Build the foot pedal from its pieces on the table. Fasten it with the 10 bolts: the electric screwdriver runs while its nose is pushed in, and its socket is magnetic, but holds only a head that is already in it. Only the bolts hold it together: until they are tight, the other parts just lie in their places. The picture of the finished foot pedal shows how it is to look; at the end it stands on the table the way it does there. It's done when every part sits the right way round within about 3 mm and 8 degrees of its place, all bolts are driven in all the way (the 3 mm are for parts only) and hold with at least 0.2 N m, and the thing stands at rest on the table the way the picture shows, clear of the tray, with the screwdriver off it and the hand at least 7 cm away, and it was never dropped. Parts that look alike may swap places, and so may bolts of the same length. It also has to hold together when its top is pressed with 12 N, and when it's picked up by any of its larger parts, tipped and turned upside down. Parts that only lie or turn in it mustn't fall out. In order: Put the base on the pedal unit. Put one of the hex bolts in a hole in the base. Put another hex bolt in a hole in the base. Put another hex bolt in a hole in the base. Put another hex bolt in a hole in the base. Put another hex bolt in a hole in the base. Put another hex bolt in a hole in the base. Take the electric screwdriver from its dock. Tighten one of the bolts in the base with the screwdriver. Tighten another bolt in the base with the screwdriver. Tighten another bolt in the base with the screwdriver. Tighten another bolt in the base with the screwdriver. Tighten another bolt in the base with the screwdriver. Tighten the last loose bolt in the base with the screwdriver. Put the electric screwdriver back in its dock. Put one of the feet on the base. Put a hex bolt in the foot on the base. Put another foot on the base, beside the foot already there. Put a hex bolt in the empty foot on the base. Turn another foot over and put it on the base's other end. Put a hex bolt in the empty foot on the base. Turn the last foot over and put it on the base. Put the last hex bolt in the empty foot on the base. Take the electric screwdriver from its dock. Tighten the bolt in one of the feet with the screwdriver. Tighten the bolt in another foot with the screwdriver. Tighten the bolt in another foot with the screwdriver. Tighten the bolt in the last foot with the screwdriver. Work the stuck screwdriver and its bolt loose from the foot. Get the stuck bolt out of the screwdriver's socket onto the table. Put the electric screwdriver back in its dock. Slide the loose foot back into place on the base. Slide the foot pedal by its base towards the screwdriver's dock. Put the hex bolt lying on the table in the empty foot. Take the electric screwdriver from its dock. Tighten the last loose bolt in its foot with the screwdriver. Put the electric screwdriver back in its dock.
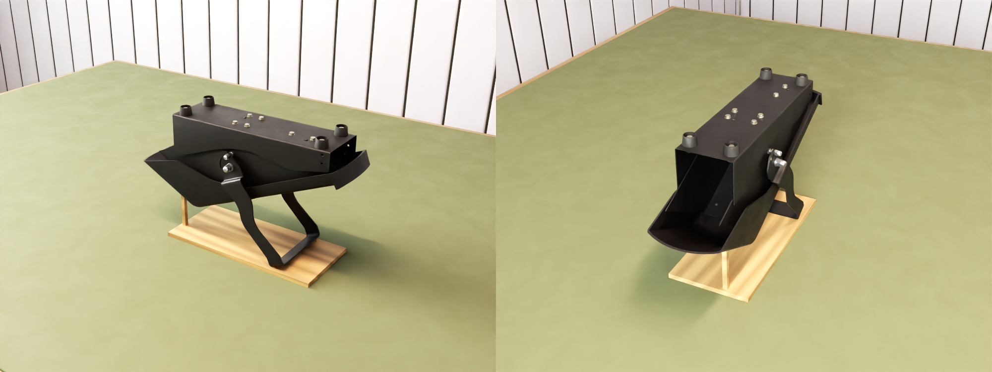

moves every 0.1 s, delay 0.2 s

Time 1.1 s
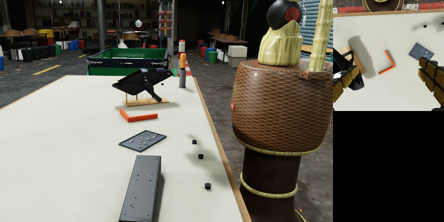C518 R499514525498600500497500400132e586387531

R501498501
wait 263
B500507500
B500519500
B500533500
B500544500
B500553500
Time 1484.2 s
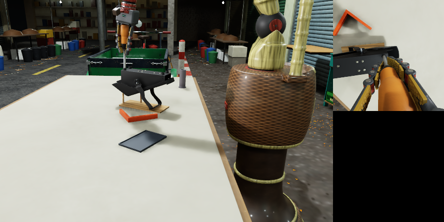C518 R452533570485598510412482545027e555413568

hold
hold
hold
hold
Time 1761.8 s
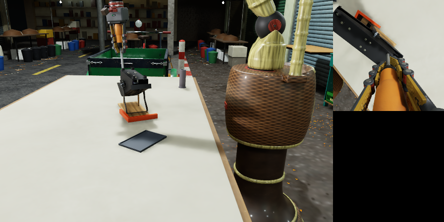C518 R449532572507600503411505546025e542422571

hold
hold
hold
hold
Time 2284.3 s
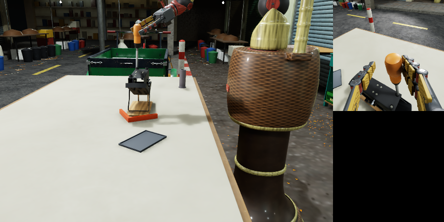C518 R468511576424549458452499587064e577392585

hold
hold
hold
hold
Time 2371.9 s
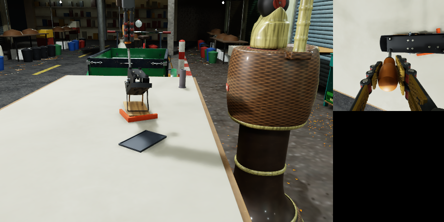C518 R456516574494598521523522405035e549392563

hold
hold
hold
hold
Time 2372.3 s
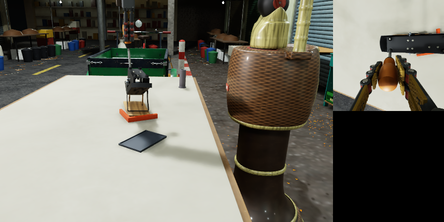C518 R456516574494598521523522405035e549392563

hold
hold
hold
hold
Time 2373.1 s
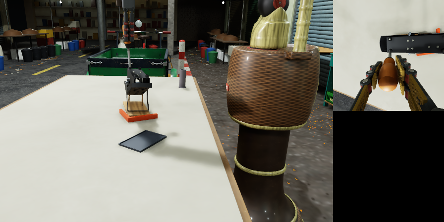C518 R457516574494598521523522405035e549392563

hold
hold
hold
hold
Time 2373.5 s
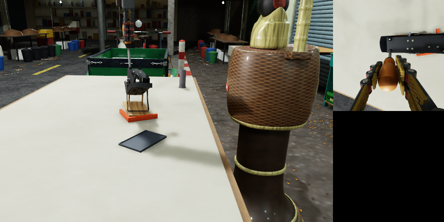C518 R457516574494598521523522405035e549392563

hold
hold
hold
hold
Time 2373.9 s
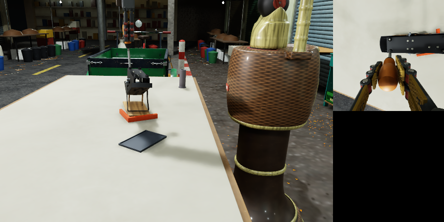C518 R457516574495598521523522405035e549392563

hold
hold
hold
hold
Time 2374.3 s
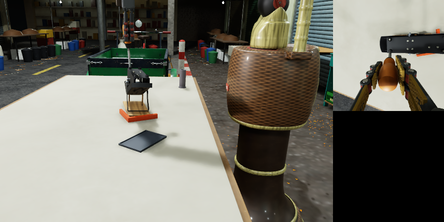C518 R457516574495598521523522405035e549393563

hold
hold
hold
hold
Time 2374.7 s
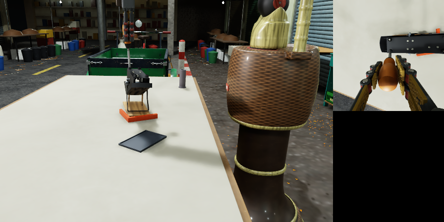C518 R456516574494598521523522405035e549392563

hold
hold
hold
hold
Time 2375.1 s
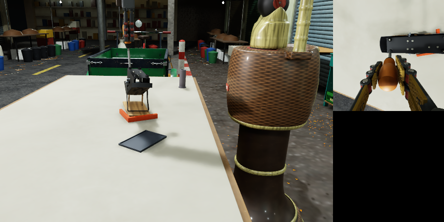C518 R456516574494598521523522405035e549393563

hold
hold
R501498501
R502496501
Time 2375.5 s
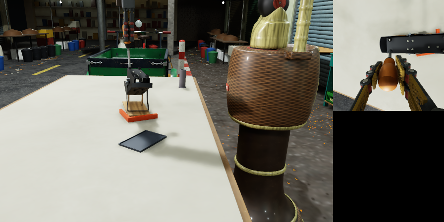C518 R456516574495598521523522405035e549392563

R501495500
R501494500
R501494500
hold
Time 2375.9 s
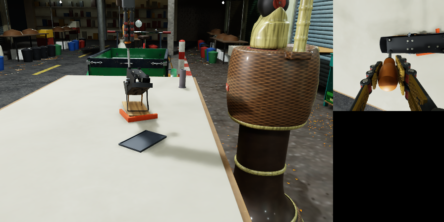C518 R457516574494598521523521405035e550392563

hold
hold
hold
hold
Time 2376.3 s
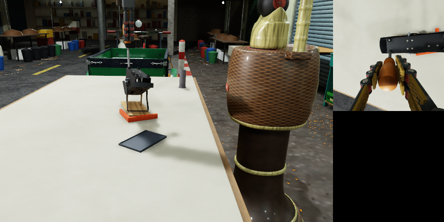C518 R457515574494598520523521405035e550392563

hold
hold
hold
hold
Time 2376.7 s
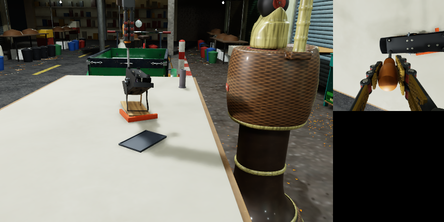C518 R457515574493598520523521405035e550392564

hold
R501497502
R501499502
R501500503
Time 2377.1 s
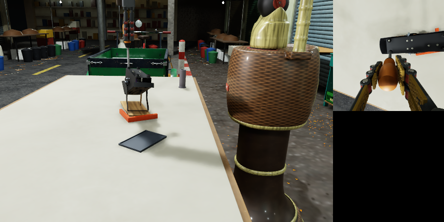C518 R456515574494598520523521405035e550392564

R501502503
R501503503
R501504503
R501504503
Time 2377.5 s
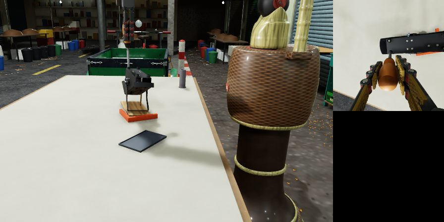C518 R456515574494598520523521405035e549392564

hold
hold
R503502503
hold
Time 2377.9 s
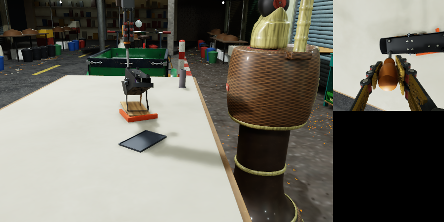C518 R456516574494598520524521405035e549393564

hold
hold
hold
hold
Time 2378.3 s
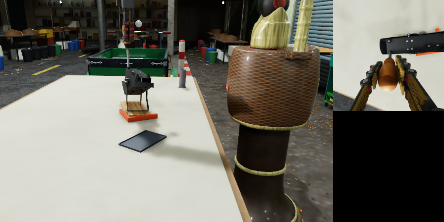C518 R456516574494598520523521405035e549393564

hold
hold
hold
hold
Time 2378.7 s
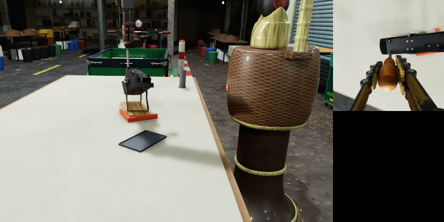C518 R456516574494598520523521405035e549393564

hold
hold
hold
hold
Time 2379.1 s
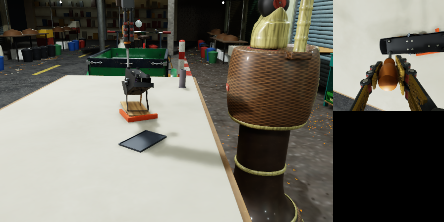C518 R456516574495598520523521405035e549393564

hold
hold
hold
hold
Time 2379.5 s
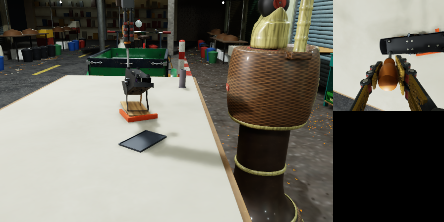C518 R456516574495598520523521405035e549393564

hold
hold
hold
hold
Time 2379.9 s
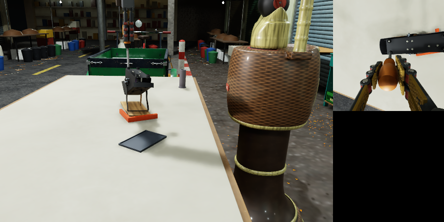C518 R456516574495598520523521405035e549393564

hold
hold
hold
hold
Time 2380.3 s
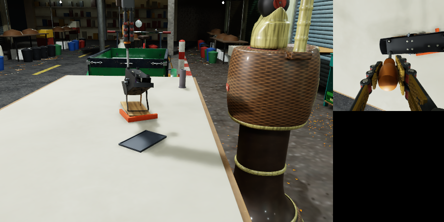C518 R456516574494598520523521405035e549393564

hold
hold
hold
hold
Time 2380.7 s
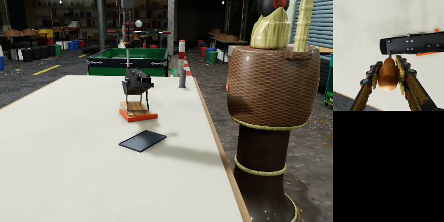C518 R456516574495598520523521405035e549393564

hold
hold
hold
hold
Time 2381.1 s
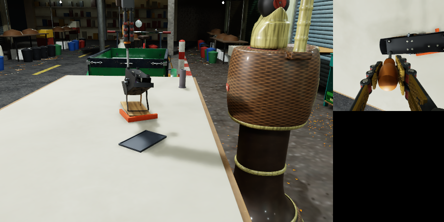C518 R456516574495598520523521405035e549393564

hold
hold
hold
hold
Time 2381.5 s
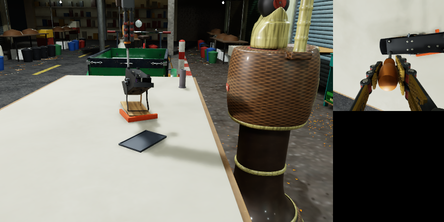C518 R456516574495598520524521405035e549393564

hold
hold
hold
hold
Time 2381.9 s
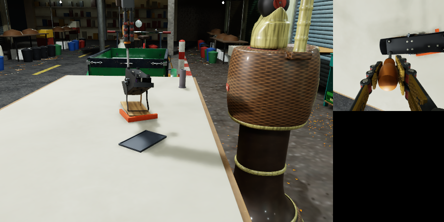C518 R456516574495598520523521405035e549393564

hold
hold
hold
hold
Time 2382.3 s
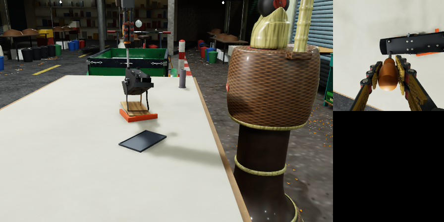C518 R456516574495598520523521405035e549393564

hold
R501501502
R502499502
hold
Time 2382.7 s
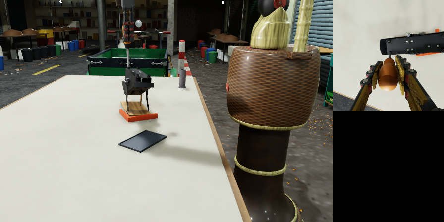C518 R456516574495598520523521405035e549393564

hold
R501501502
hold
hold
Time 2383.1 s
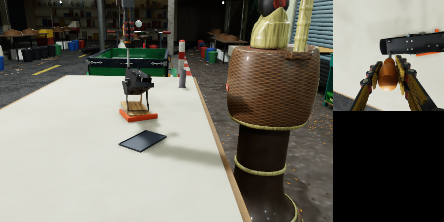C518 R457515574495598520523521405035e549392564

hold
R502502502501499503540
R502501502501499503540
R501501502501499503540
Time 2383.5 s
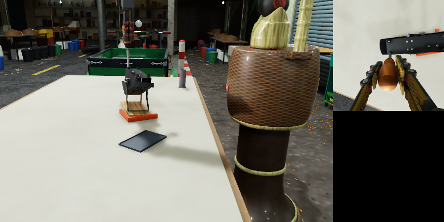C518 R456516574495598520523521405035e549393564

R501501502501499503540
R502501501501500502540
R502499500501500501536
hold
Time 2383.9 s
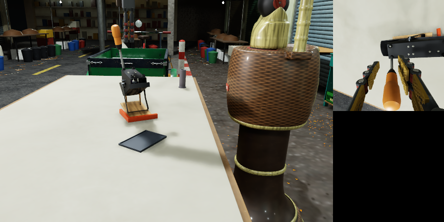C518 R456516574493598521523522405052e549392564

hold
hold
hold
hold
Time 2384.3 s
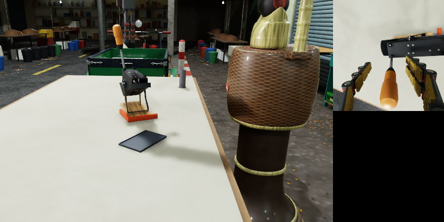C518 R456516574493597522523523405084e549392563

hold
hold
hold
hold
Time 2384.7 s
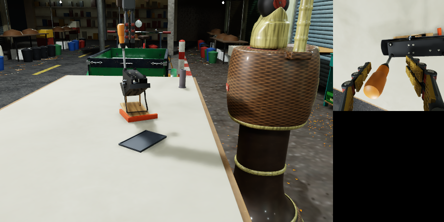C518 R456516574493597522523523405084e550392563

hold
hold
hold
hold
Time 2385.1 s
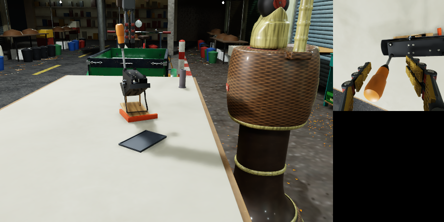C518 R456516574493597522523523405084e550392563

hold
hold
hold
hold
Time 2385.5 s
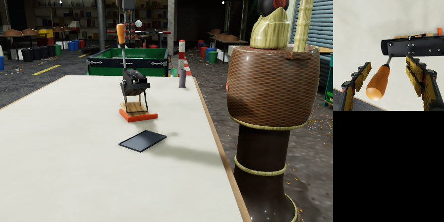C518 R456516574493597522523523405084e549392563

hold
hold
hold
hold
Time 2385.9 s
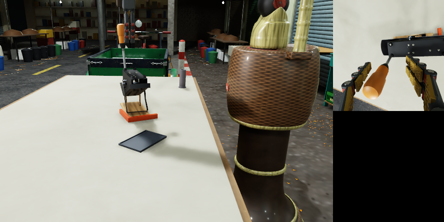C518 R456516574493597522523523405084e549392563

hold
hold
hold
hold
